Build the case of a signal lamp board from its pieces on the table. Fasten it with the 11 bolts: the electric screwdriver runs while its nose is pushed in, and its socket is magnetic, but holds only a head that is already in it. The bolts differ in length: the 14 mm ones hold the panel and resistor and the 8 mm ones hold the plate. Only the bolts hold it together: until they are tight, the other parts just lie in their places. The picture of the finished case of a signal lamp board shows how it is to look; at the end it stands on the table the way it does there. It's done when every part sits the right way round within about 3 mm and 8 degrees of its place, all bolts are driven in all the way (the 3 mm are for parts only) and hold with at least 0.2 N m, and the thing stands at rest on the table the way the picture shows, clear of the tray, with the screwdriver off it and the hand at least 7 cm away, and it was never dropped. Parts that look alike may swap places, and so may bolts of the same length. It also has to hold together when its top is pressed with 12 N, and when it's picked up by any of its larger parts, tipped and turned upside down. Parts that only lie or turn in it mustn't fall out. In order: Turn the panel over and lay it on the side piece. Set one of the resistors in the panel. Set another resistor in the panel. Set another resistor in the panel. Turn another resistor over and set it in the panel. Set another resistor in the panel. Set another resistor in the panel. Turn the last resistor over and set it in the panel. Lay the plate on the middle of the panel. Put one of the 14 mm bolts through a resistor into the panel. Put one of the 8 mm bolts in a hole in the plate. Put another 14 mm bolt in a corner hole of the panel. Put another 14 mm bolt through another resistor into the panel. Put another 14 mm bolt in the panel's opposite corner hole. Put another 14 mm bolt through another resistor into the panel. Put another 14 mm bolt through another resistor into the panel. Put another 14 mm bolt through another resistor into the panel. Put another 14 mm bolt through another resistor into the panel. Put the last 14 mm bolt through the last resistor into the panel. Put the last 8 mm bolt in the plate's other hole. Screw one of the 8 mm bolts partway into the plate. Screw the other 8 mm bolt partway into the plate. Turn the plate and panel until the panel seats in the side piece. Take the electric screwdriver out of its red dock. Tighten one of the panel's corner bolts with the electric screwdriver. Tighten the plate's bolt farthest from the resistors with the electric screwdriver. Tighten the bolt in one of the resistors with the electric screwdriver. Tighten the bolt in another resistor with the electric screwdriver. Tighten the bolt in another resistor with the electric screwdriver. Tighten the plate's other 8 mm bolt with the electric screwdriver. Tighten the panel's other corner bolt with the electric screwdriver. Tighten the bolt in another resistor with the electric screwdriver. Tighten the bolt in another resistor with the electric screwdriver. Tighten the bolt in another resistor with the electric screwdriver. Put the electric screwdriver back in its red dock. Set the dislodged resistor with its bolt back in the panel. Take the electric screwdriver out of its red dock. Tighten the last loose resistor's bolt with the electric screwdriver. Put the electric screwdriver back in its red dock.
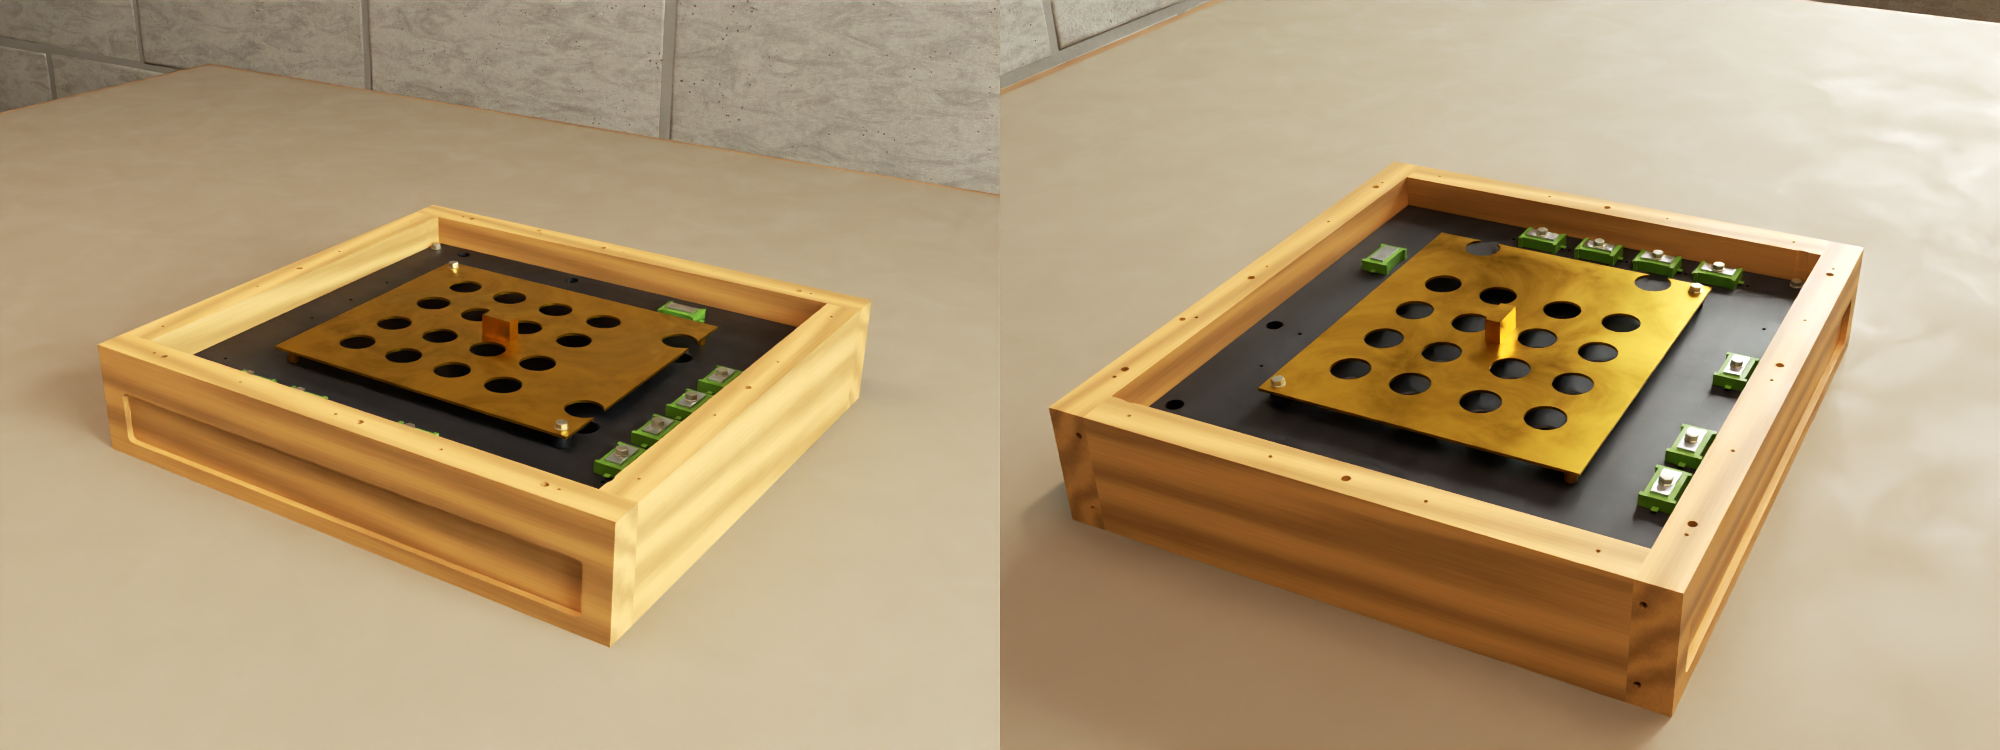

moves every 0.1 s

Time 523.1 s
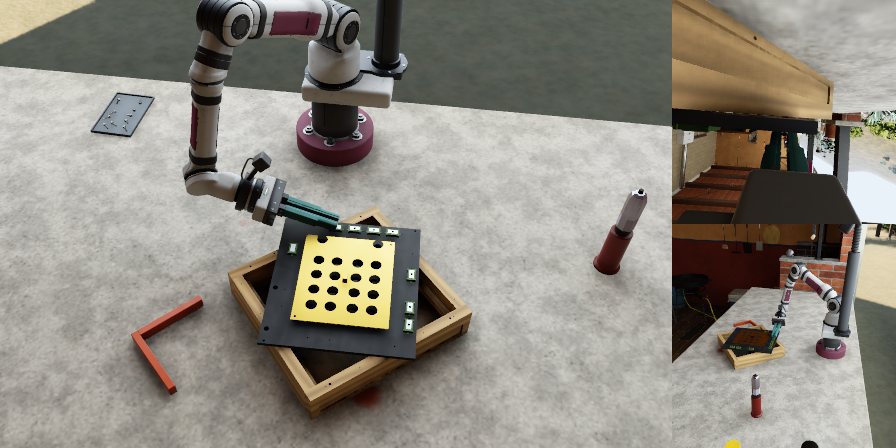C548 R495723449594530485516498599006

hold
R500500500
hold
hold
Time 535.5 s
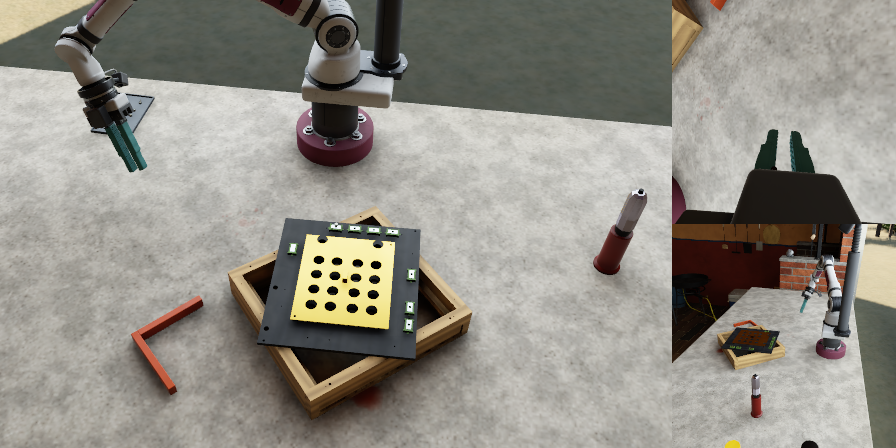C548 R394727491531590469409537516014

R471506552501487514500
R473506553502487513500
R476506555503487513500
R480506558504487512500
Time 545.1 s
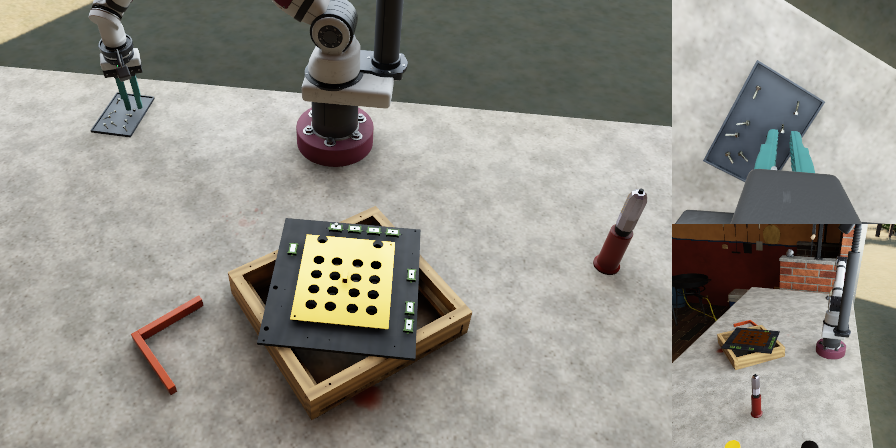C548 R376740556498600509596500526014

hold
hold
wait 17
R499501500
R499503500500501500497
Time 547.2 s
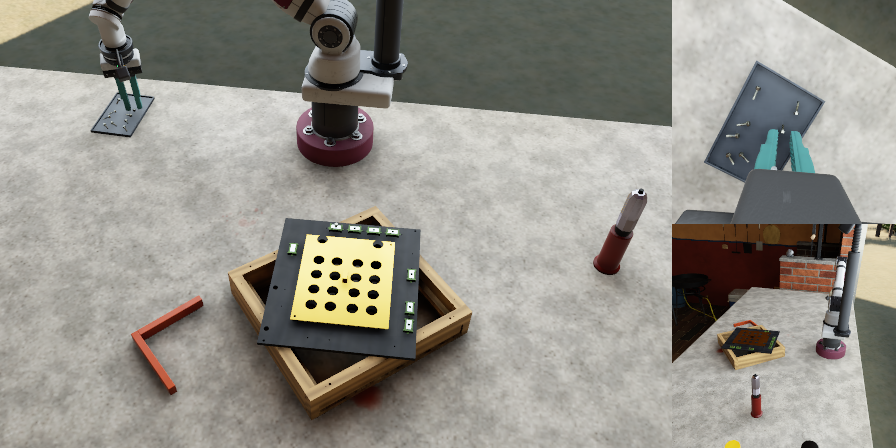C548 R376740556497600509597500525014

R499504500500501500507
R498504500500501500500
R498504499
R499504499500501500500
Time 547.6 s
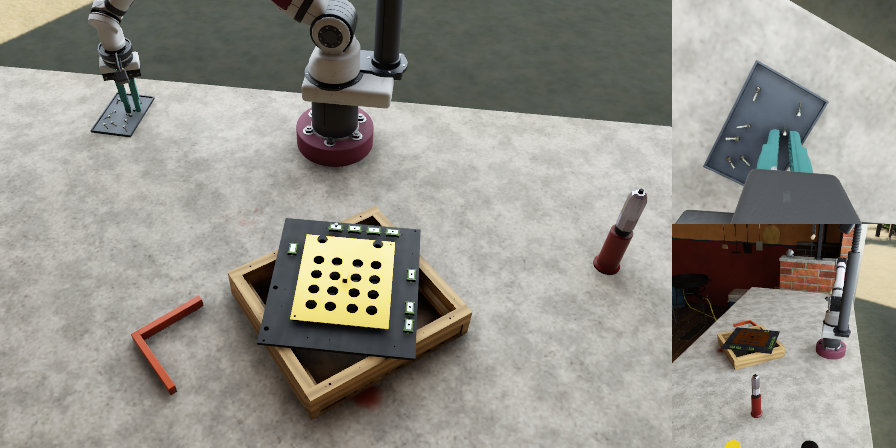C548 R376742556498600509597500523011

R500504500
R500504500
R500504500
R500500500
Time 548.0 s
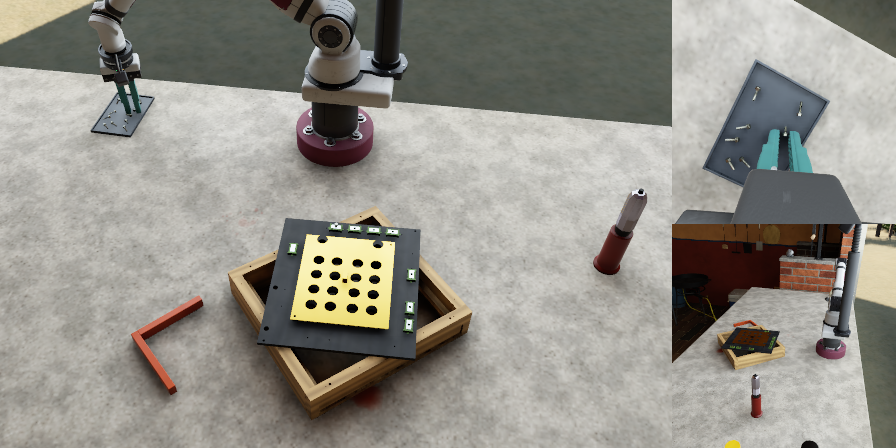C548 R376743556498600509597500523011

hold
R500500500
hold
hold
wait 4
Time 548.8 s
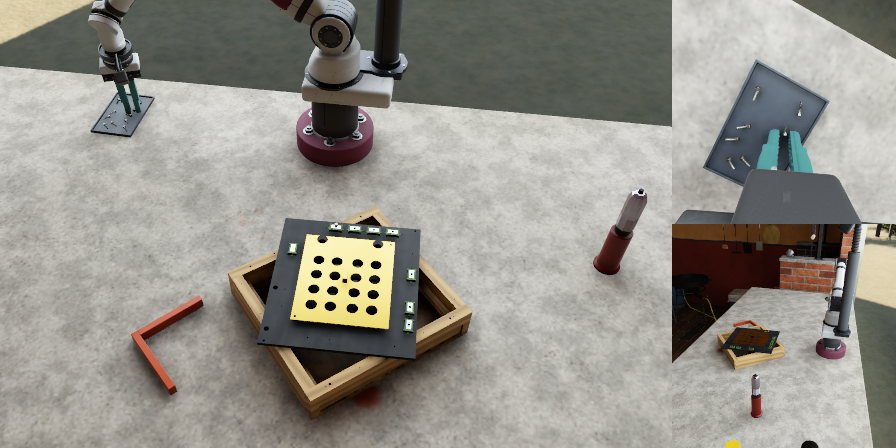C548 R376743556498600509597500523011

R501499500500500500504
R501497500
R501495501500500500508
R500494501
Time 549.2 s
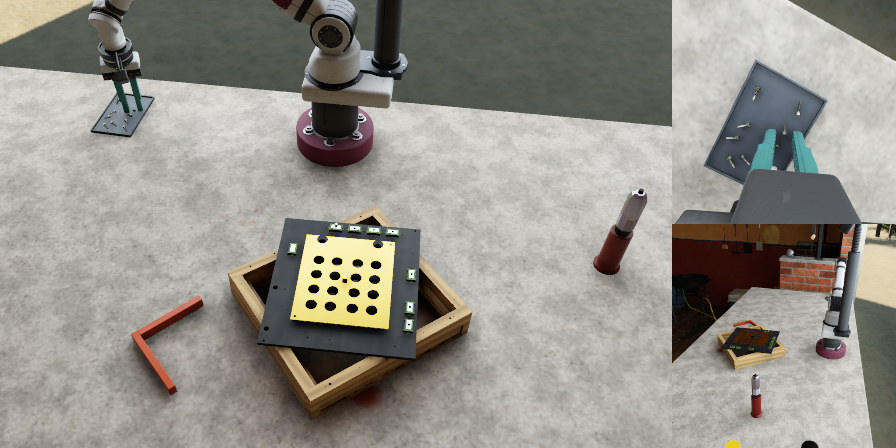C548 R376742556498600509597500523019

R500496500
hold
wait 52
R500500500500500500496
R500501501
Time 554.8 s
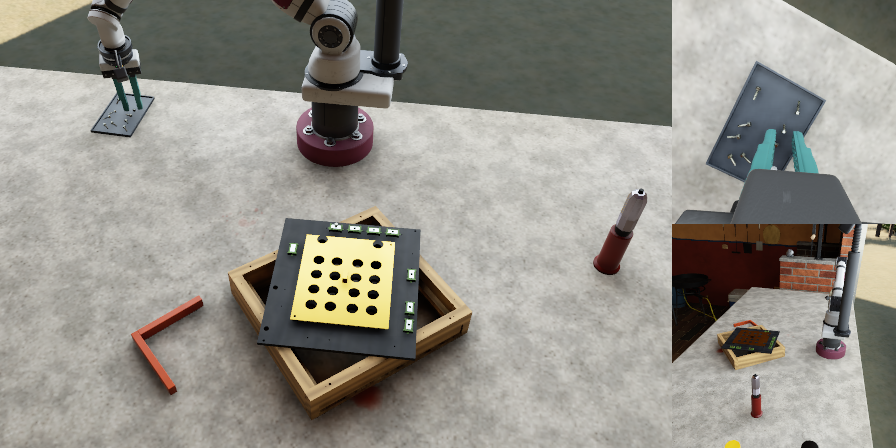C548 R376741556498600509597500523019

R500503501500500500493
R499504501
R499504501500501500500
R499504500
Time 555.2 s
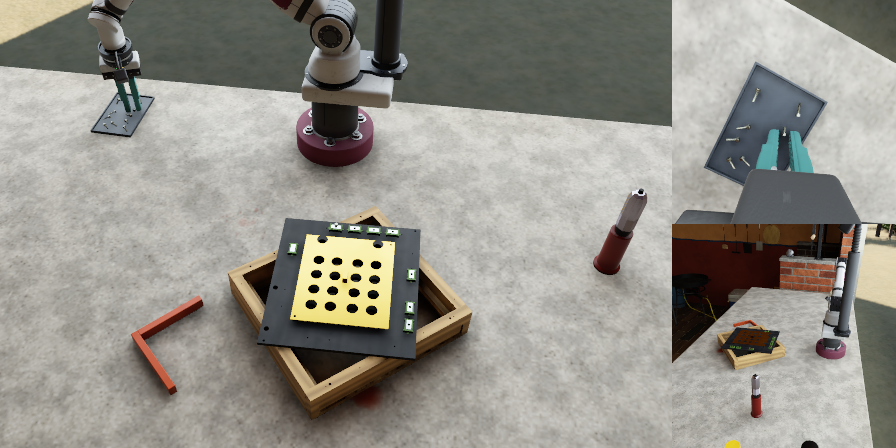C548 R376742556498600509597500522012

R500504500
R500503500
R500503500500500500503
R500503499500500500503
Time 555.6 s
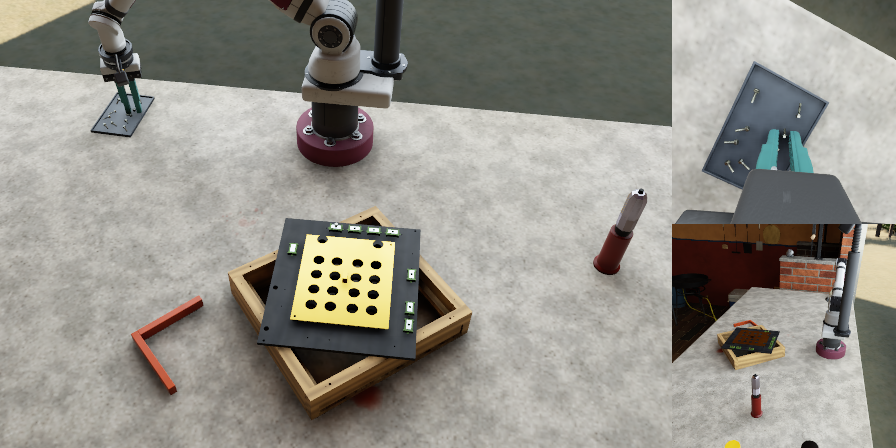C548 R376743556498600509598500522012

R500500500500500500503
R499500500500500500497
hold
hold
